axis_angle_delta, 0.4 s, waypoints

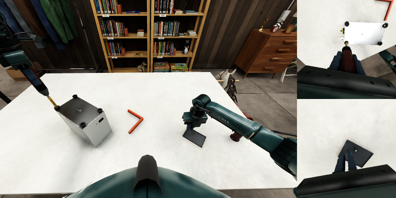R 475 -241 49, 0 0 -100, 6 -100 0, 9. L 504 453 361, 0 1 -100, -68 -73 -1, 34. Base. Camera 112 0 622, 73 -1 -69, -1 -100 0

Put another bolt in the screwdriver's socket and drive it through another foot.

right position: 0.0 0.0 0.0; gripper: 1.0
left position: -0.1 -0.3 0.1; rotation: 0.11 -0.99 -0.08 0.2; gripper: 0.0
base: 0.0 0.0 0.0
